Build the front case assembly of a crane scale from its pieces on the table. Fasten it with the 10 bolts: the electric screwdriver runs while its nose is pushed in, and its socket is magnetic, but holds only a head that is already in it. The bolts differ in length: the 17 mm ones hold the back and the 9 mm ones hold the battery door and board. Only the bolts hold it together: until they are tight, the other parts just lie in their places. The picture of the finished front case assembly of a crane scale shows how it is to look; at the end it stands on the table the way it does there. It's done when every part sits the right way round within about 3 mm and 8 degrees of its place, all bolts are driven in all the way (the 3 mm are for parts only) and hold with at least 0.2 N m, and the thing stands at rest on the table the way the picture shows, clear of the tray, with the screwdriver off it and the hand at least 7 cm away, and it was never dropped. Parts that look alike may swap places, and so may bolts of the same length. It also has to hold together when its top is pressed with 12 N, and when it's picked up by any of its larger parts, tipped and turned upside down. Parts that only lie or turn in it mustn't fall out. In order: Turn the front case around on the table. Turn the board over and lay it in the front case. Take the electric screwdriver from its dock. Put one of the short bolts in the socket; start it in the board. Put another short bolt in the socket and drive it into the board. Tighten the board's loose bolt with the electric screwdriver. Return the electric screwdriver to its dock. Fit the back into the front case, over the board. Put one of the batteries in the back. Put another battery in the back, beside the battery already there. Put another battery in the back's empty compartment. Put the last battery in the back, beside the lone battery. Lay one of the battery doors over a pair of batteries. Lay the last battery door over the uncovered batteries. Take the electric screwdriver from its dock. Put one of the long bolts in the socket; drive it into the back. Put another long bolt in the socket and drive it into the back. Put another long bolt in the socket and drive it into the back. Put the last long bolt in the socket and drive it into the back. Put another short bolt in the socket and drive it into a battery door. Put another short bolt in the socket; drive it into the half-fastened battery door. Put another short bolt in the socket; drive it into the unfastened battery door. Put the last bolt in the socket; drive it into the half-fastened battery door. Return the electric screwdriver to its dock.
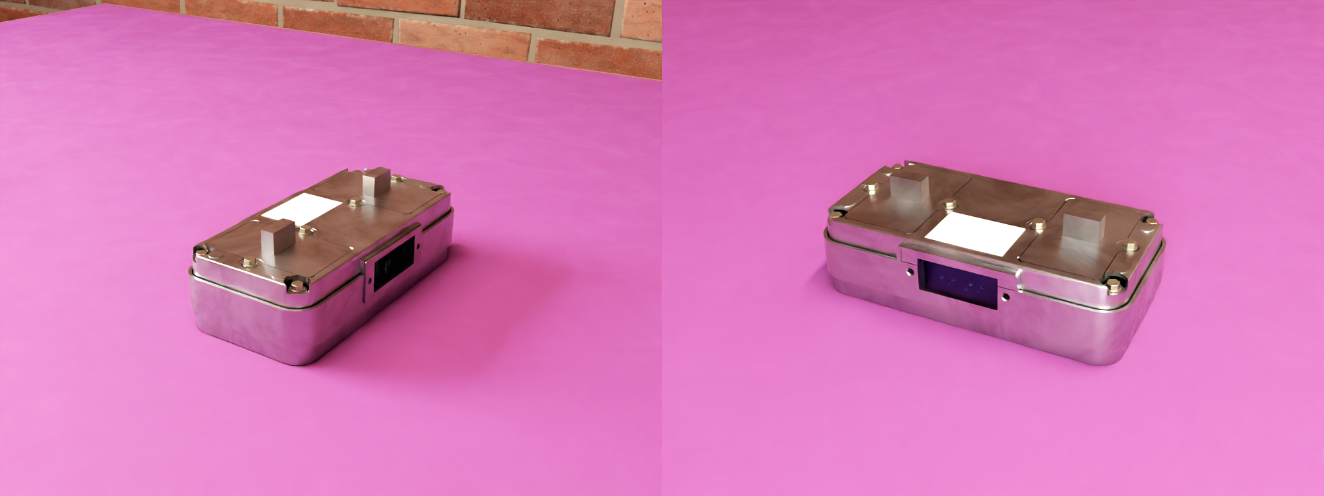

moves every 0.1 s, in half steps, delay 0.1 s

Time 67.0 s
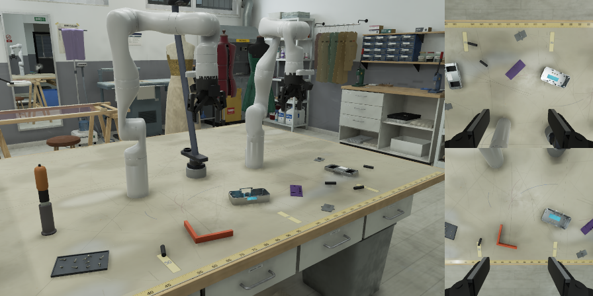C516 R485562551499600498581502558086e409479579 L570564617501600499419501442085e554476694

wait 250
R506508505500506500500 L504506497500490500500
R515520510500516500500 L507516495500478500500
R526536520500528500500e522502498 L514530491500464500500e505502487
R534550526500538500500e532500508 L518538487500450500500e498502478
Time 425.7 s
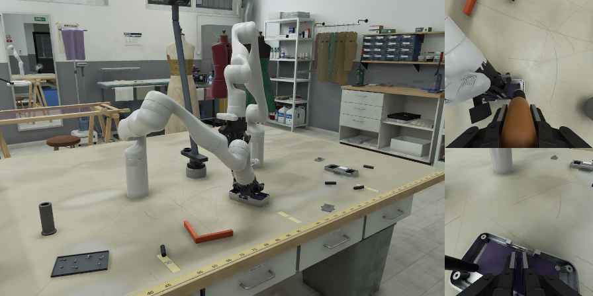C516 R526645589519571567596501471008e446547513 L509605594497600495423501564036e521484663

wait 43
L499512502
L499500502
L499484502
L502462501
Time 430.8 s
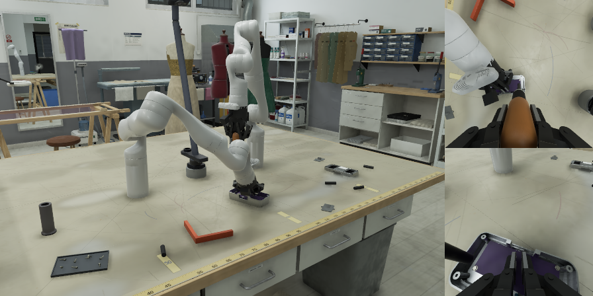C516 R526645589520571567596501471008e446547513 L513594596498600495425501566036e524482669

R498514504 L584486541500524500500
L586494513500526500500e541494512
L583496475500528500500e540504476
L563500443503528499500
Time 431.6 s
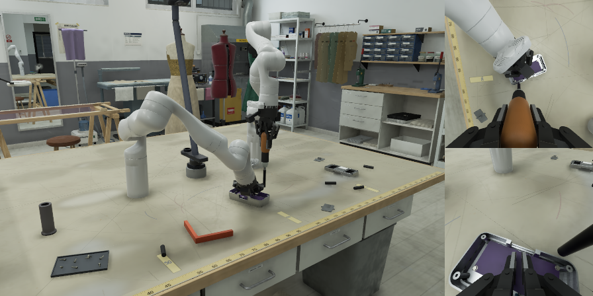C516 R526645589519571567596501471008e446547513 L540595585496600497452500588036e537484659

L502530488
L499518497
hold
L499498502
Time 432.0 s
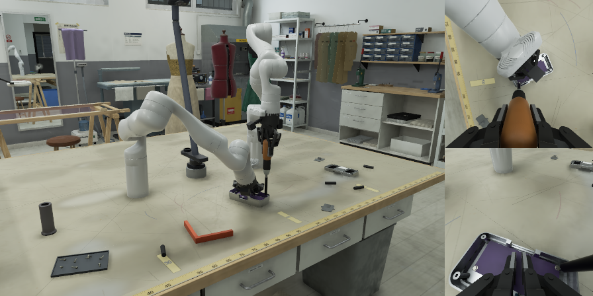C516 R526645589519571567596501471008e446547513 L540599583496600497454501589036e537485656

hold
hold
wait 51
L499498502498500499500
L498498504
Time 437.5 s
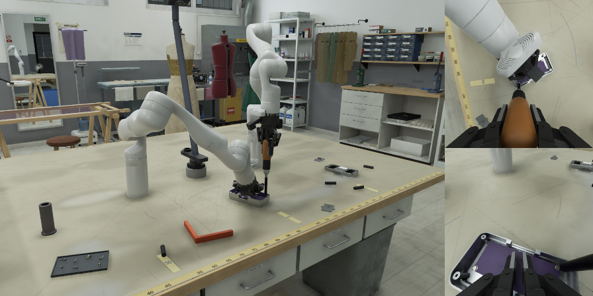C516 R526645589519571567596501471008e446547513 L540599584496600497454501589036e537485657

hold
L499500502
L499506502
L500510500
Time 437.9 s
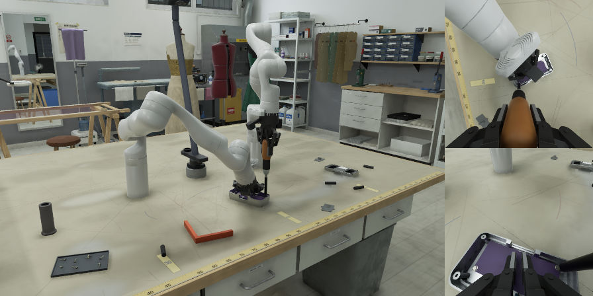C516 R526645589519571567596501471008e446547513 L540599584496600496454502589036e536485657

L500512500
L500510500
hold
hold
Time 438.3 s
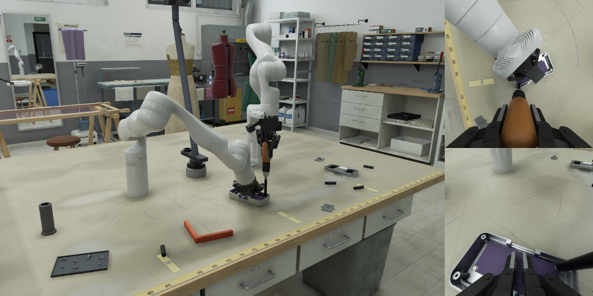C516 R526645589519571567596501471008e446547513 L540602584496600496454502589036e536485656

hold
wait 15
L500500500
L500502500
L500504500
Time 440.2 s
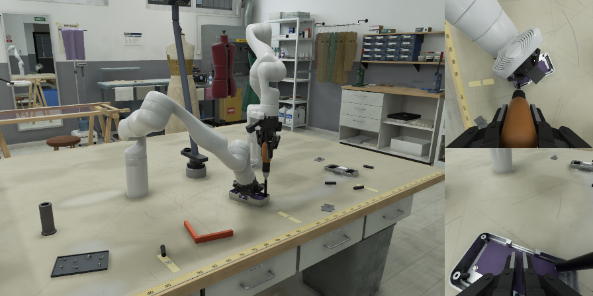C516 R526645589519571567596501471008e446547513 L540602584496600496454502589036e536485656

L500504500
hold
L500502500
L500508500
